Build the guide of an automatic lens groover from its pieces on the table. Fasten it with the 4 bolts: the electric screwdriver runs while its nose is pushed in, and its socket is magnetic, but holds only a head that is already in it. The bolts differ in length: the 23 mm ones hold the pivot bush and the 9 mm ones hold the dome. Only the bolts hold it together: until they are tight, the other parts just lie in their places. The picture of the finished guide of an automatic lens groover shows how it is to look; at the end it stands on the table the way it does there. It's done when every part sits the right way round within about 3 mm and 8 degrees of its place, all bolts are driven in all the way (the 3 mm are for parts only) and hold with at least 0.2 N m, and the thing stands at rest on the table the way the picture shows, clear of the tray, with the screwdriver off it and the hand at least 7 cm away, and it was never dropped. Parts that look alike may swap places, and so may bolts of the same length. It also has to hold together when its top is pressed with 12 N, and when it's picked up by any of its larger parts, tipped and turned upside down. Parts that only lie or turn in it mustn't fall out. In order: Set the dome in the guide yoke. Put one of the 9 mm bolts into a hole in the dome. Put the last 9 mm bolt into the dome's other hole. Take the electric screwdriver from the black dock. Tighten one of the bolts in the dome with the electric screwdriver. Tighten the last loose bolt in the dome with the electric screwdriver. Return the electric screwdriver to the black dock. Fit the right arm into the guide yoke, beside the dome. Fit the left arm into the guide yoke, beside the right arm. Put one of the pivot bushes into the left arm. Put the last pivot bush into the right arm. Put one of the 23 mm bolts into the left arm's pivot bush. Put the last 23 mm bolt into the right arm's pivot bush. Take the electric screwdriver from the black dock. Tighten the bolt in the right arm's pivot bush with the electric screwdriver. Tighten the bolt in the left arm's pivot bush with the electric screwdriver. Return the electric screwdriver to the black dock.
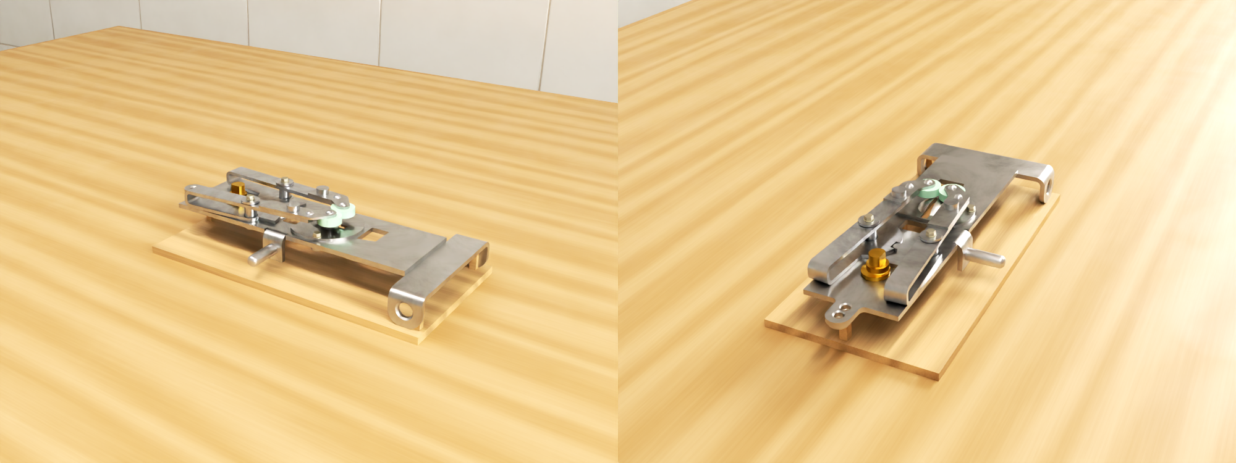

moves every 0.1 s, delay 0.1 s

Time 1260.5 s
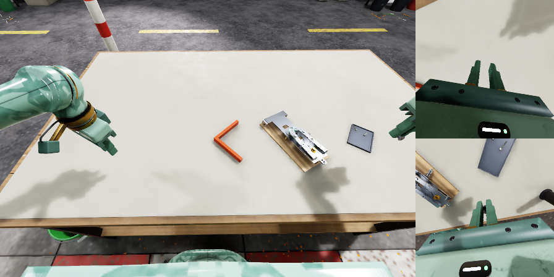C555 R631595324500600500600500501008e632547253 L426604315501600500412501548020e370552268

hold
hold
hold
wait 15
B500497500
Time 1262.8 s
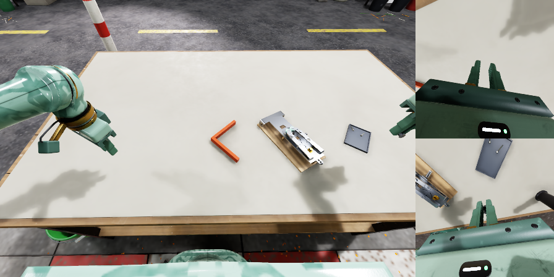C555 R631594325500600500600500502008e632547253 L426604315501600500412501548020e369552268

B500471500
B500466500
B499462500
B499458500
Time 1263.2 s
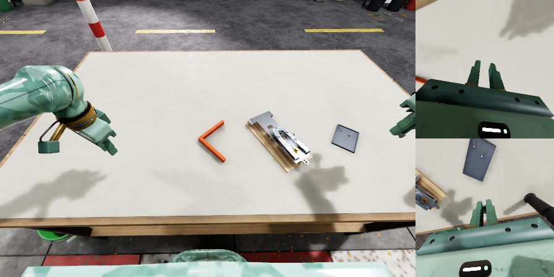C555 R631594325500600499600500502008e632547253 L426604315501600499412501548020e370552268

B500454500
B500451500
B499447500
B499444500
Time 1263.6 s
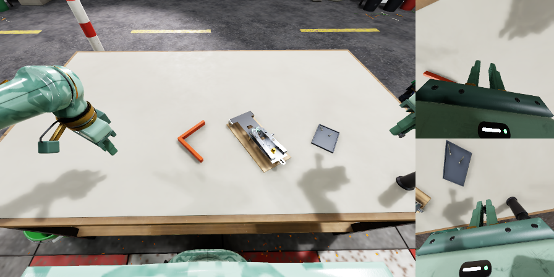C555 R631594325500600499600500502008e630547253 L426604315501600499412501548020e367552268

B500443500
B500441500
B500439500
B499438500
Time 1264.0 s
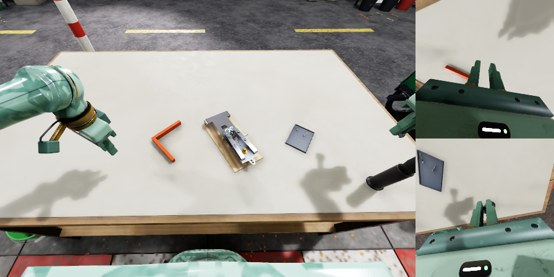C555 R631594325500600499600500502008e632547253 L426604315501600499412501548020e370552268

B499438500
B500438500
B500438500
B499440500
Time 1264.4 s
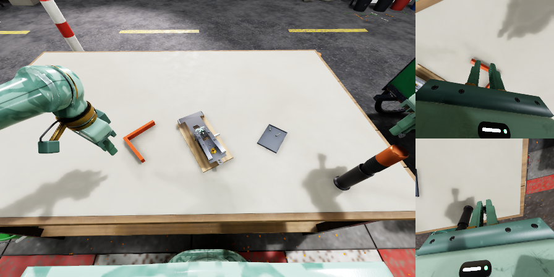C555 R631594325500600500600500502008e629547253 L426604315501600500412501548020e367552268

B499441500
B500443500
B500446500
B500448500
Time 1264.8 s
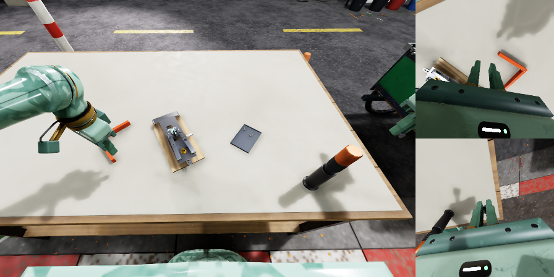C555 R631594325500600500600500502008e632547253 L426604315501600499412501548020e370552268

B499453500
B499455500
B500459500
B500464500
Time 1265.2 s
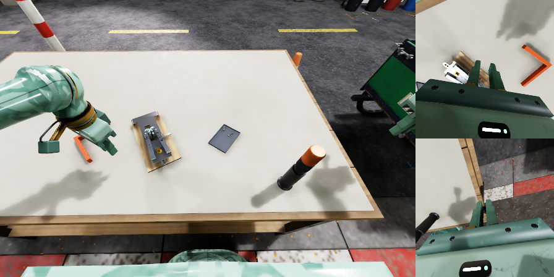C555 R631594325500600500600500502008e632547253 L425603315501600500412501548020e369552269

B500469500
B500474500
B500479500
B500484500
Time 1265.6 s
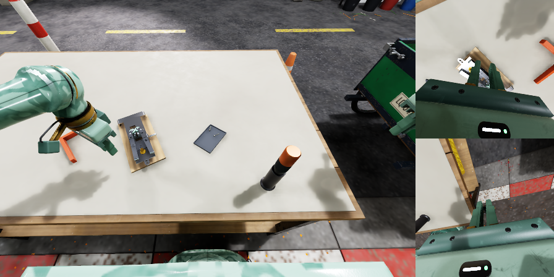C555 R631594325500600500600500502008e632547253 L426603315501600500412501548020e370552268

B500489500
hold
hold
hold
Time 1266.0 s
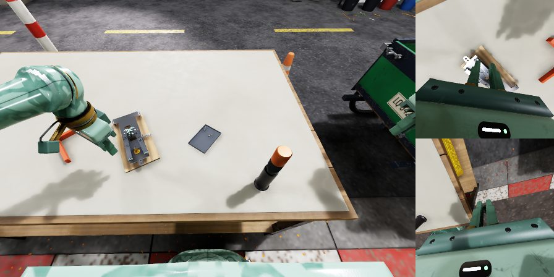C555 R631594325500600500600500502008e632547253 L426604315501600500412501548020e370552268

hold
hold
hold
hold
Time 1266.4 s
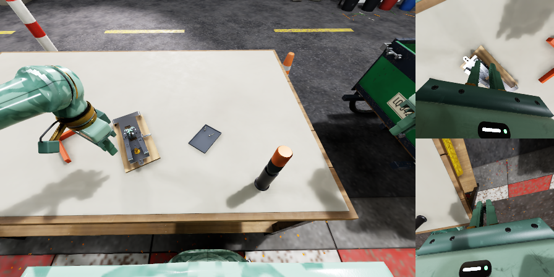C555 R631594325500600500600500502008e632547253 L426604315501600500412501548020e370552268

hold
hold
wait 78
R495500500500501501500 L503499500500497499500
R477502503497507504500 L516498504498488497500
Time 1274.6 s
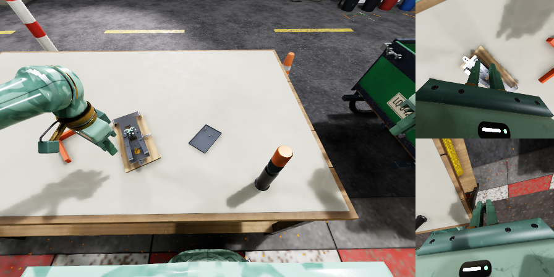C555 R631594325500600500600500502008e632547253 L426604315501600500412501548020e370552268

R459504506495512507500 L528496508495478494504
R452506508494514509500 L533496510494474493500
R450508507494515509500 L534496510495473493500
R450508506494515509500 L534496510495473493500
